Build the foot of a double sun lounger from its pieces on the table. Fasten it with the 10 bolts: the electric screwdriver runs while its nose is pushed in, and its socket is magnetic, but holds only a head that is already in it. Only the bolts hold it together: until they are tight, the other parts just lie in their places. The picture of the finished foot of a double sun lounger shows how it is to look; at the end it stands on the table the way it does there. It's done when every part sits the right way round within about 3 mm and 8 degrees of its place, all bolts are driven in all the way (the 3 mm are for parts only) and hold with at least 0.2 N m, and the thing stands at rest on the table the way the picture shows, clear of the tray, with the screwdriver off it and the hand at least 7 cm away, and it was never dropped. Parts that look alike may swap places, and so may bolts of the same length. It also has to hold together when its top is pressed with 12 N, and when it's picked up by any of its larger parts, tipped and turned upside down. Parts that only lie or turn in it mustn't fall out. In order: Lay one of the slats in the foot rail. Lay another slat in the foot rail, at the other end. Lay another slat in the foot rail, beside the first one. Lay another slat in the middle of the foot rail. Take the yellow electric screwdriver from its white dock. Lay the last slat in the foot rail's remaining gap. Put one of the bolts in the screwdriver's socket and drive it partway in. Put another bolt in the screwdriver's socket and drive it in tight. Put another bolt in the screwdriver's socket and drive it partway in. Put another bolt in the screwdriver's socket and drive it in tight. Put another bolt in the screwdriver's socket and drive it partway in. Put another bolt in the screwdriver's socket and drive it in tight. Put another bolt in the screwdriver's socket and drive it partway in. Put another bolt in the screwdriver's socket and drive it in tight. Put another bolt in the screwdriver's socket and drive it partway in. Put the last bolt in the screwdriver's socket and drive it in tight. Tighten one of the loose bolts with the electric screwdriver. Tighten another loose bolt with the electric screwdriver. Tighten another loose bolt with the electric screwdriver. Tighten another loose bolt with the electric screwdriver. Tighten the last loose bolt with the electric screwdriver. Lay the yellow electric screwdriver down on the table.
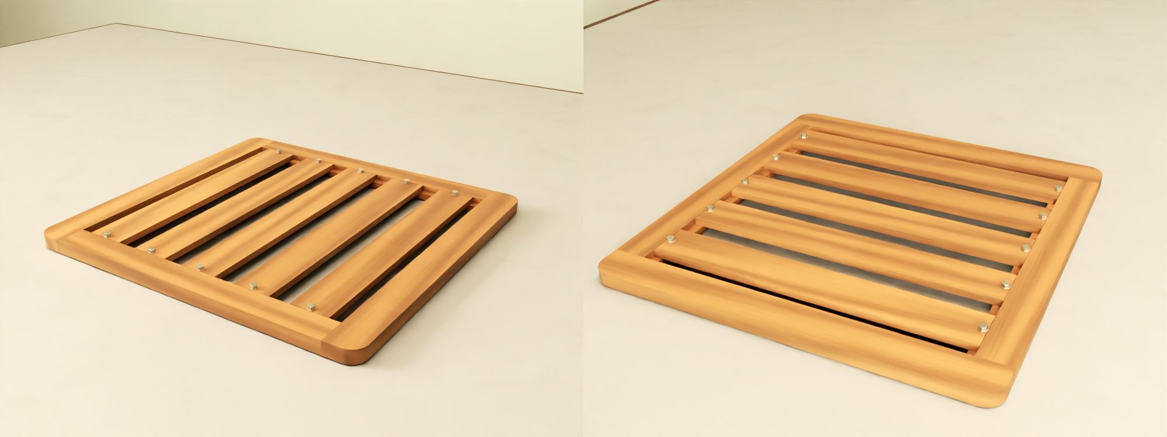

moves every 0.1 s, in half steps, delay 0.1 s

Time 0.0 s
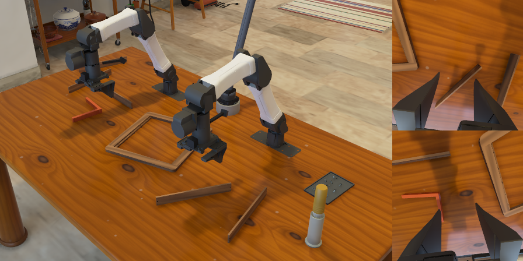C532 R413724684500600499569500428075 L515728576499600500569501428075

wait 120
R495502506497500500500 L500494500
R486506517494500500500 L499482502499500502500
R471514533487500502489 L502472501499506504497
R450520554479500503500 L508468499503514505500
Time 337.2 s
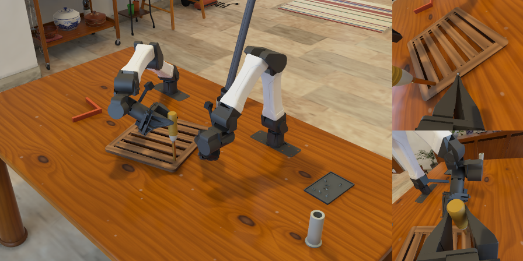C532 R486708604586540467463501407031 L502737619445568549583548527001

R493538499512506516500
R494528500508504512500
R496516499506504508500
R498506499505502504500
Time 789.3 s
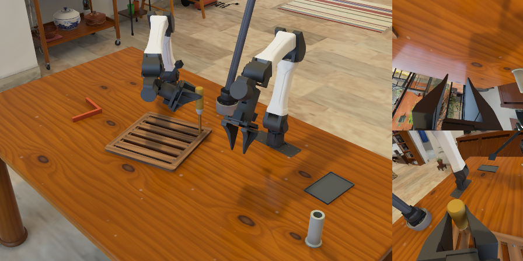C532 R509708649591540486485501401031 L537716571467578447583496444040

hold
R493544499
R493536499505502518500
R493528499505502515500
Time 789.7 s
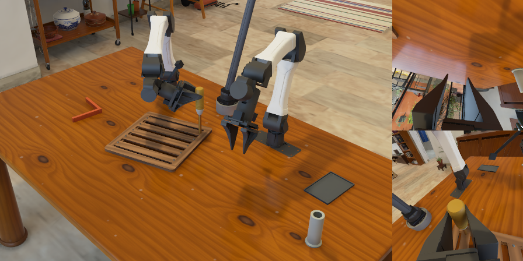C532 R510708649591540486485501401031 L537716571467578447583496444040

R496516499504500511500
R497504500502500504500
R499498502500500503500
R502494501498500499500
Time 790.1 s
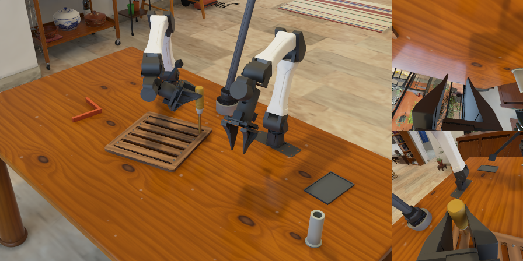C532 R509707649591539486485501401031 L537716571467578447583496444040

R500492503
hold
hold
R502494501500500497500
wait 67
R503496503497500500500
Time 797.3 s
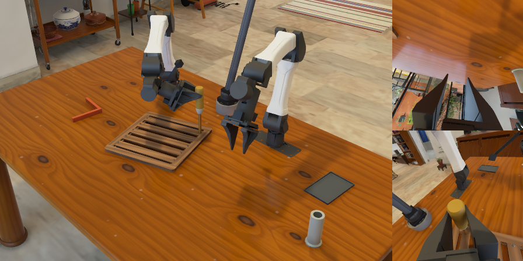C532 R509706649591539486485501401031 L537716571467578447583496444040

R506498505495500503500
R515504513488502511500
R525508527480502517500
R534512537473504522500
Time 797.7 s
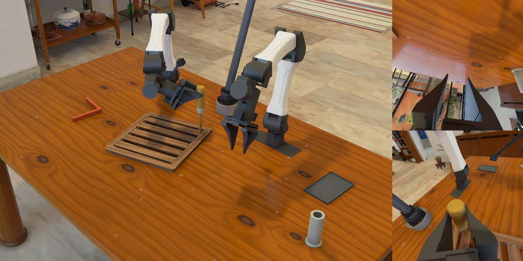C532 R512706652589542483484494401031 L537716571467578447583496444040

R538514541468504525500
R540514540468504525500
R538512539467504522500
R533508532470504519500
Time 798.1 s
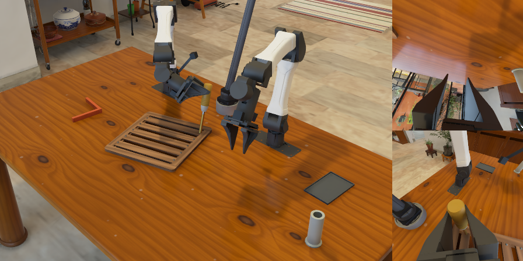C532 R519709659581551471483473405031 L537716571467578447583496444040

R526500522475500513500
R518488513483498507500
R512474508
R500460506
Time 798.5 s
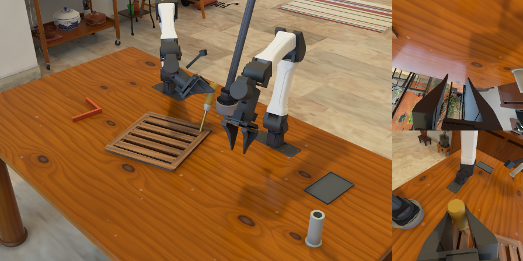C532 R522709663577554466485463408031 L537716571467578447583496444040

R483448504495504496500
R459446504494512495500
R428450509492524493500
R402462518492534493500
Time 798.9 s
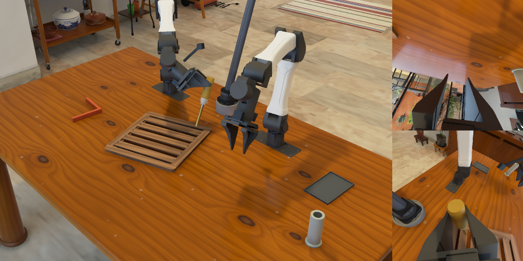C532 R514702664573554458477463410031 L537716571467578447583496444040

R390474529492542493500
R383484536492546493500
R385490540492550493500
R388494546491552495500
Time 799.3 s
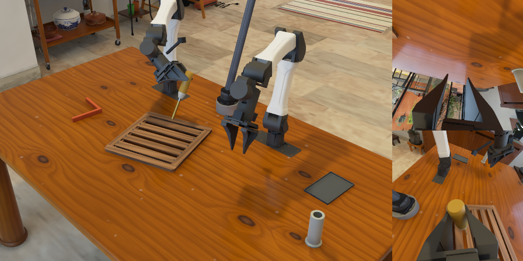C532 R495700669560553440453462420031 L537716571467578447583496444040

R403500551491552495500
R421506548490546496500
R444512536489534498500
R465514522489522501500
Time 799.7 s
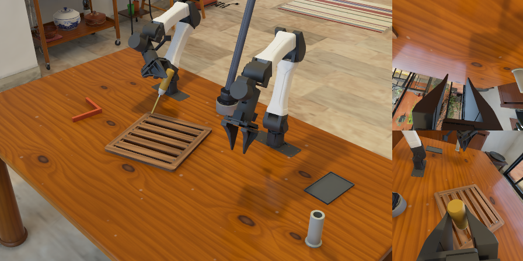C532 R476704679534551421427460444031 L537716571467578447583496444040

R481512510
R492504501
R498496499
R503490497
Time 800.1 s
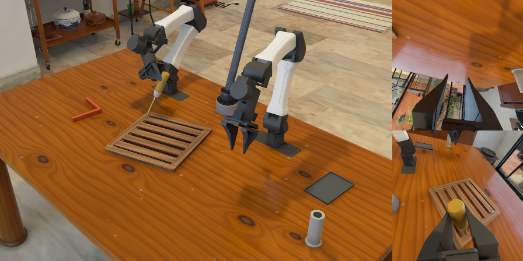C532 R473708680529550419424460448031 L537716571467578447583496444040

hold
R503484497490496502500
hold
hold
R504486495
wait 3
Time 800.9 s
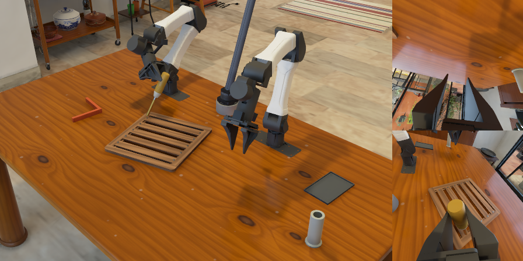C532 R473708680530550419425460448031 L537716571467578447583496444040

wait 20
R503488497
R504494498
R504498498493496499500
R501500498
R501500498493498499500
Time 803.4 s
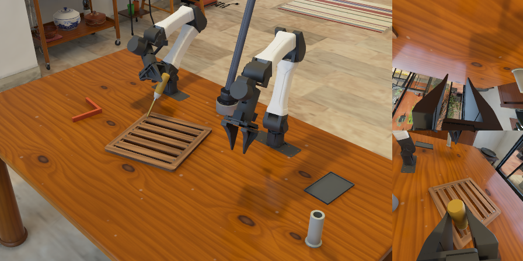C532 R473709680530550419424460448031 L537716571467578447583496444040

R501498498494498500500
R497496497496500502500
R491496495497500503500
R488496492496502505500
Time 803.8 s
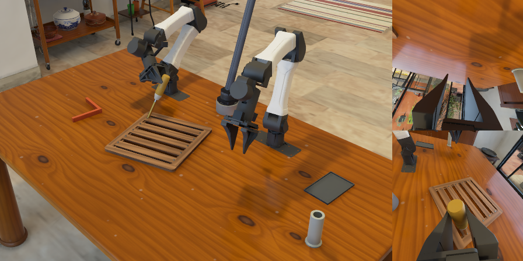C532 R473711681530550419424461448031 L537716571467578447583496444040

R488496492495502509500
R478494492500500497500
R458486490506496481500
R442480487508494467500
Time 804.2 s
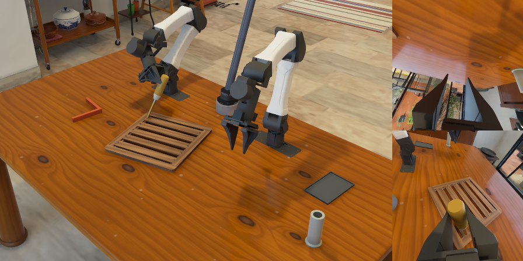C532 R470710680532550419423464448031 L537716571467578447583496444040

R435482483509494460500
R435488483510498458500
R438492486510498458500
R453496490506498468500
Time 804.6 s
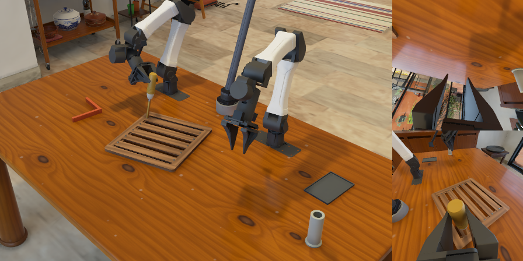C532 R459707677547544424418490444031 L537716571467578447583496444040

hold
R491500498500500494500
hold
hold
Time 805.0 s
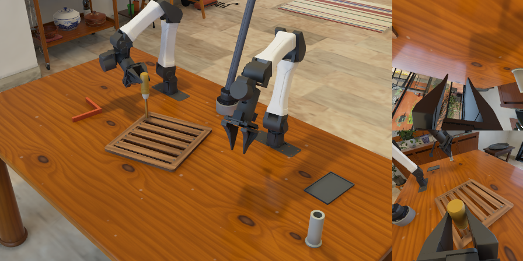C532 R455707677552541425418501443031 L537716571467578447583496444040

hold
hold
hold
hold
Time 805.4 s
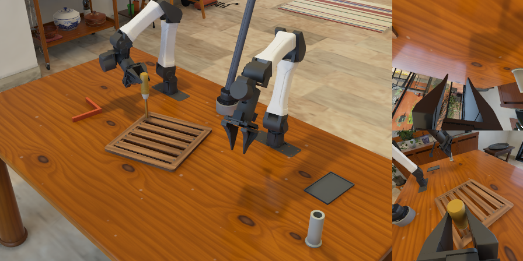C532 R455707677552541425417501444031 L537716571467578447583496444040

hold
hold
hold
hold
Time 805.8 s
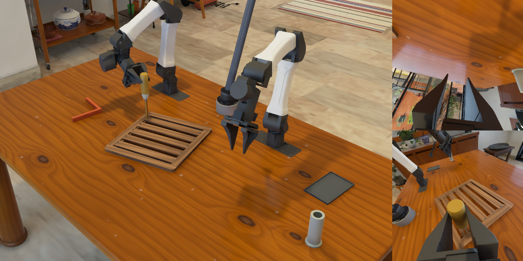C532 R455707677552541425417501444031 L537716571467578447583496444040

hold
hold
hold
hold
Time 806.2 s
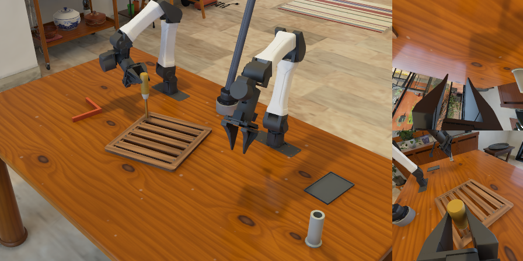C532 R455707677552541425417501444031 L537716571467578447583496444040

hold
hold
hold
hold
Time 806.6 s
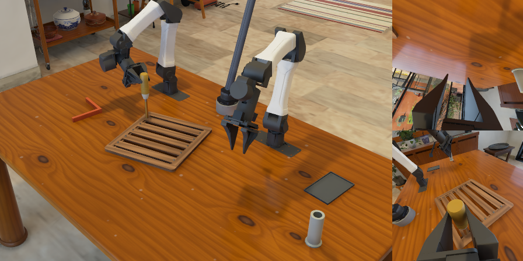C532 R455707677552541425417501444031 L537716571467578447583496444040

hold
hold
hold
hold
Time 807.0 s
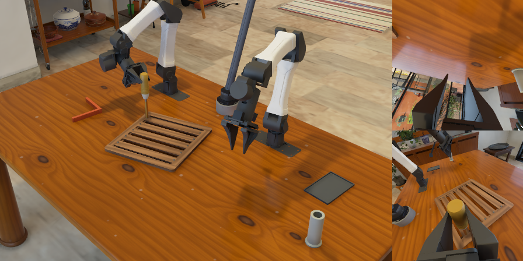C532 R455707677552541425417501444031 L537716571467578447583496444040

hold
hold
R501502498
R500510500503498503500
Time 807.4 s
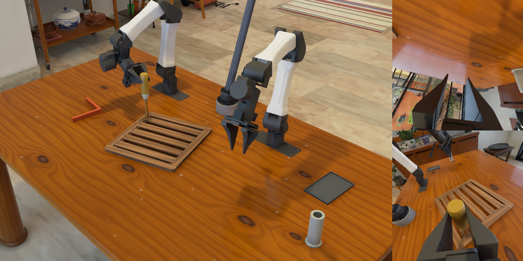C532 R455707677552541425417501444031 L537716571467578447583496444040

R500520500506498505500
R500528503510498506500
R499534507513498509500
R499538507516498509500
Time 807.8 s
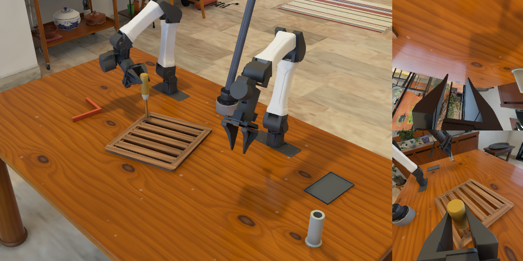C532 R455708676552541425418501443031 L537716571467578447583496444040

R498542509516498509500
hold
R499540507518496510500
R501540508
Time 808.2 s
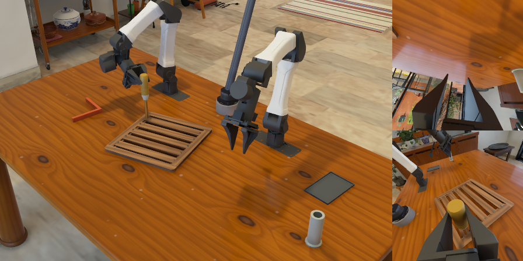C532 R454708677552541425417502444031 L537716571467578447583496444040

hold
hold
hold
hold
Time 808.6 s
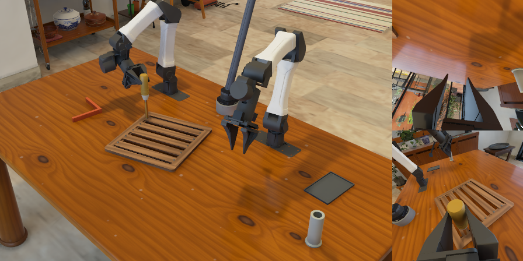C532 R454709677552541425418502443031 L537716571467578447583496444040

hold
hold
R501540508
hold
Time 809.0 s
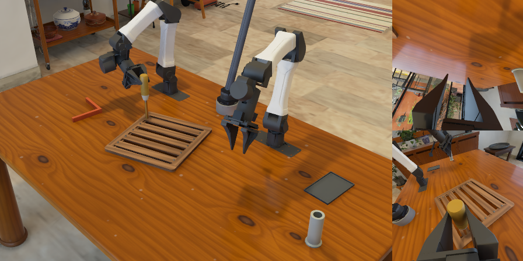C532 R454709677552541426418502443031 L537716571467578447583496444040

hold
hold
R498536509
hold
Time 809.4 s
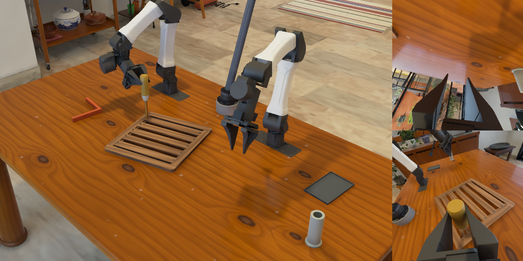C532 R454709677552541426418502443031 L537716571467578447583496444040

hold
R499538507
hold
R498540509
R498538509
R501528508515498510500
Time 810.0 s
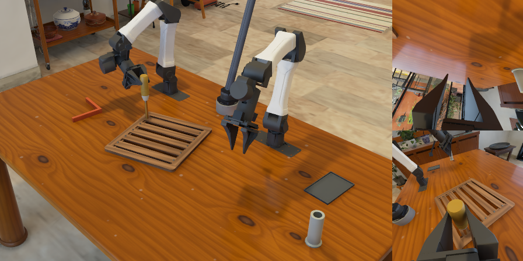C532 R454709677552541426418502443031 L537716571467578447583496444040

R502518507512498508500
R500508506506500505500
R500500503502500501500
R500496500500500500500
